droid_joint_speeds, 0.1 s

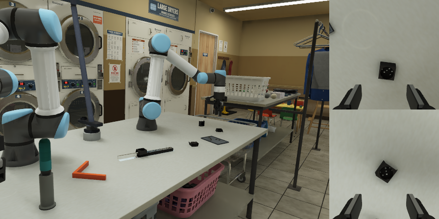R joints -44 13 108 121 90 26, 538 -691 898, 0 0 -100, -94 -35 0, 62. L joints -52 6 116 123 90 -5, 463 713 896, 1 0 -100, -73 68 -1, 62. Camera 1199 -855 1196, -60 78 -17, 79 62 4

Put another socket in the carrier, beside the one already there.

[-0.02, 0.00, 0.01, 0.01, 0.00, -0.02, 0.28, 0.00, 0.00, 0.00, 0.00, 0.00, 0.00, 0.27]
